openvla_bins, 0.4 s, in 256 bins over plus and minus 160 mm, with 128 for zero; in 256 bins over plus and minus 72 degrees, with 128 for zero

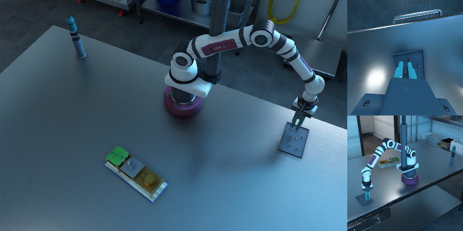R 501 42 1306, 2 62 78, 76 50 -42, 11. Camera 1128, 0 -58 -82

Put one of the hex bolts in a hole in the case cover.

128 129 128 130 145 150 35
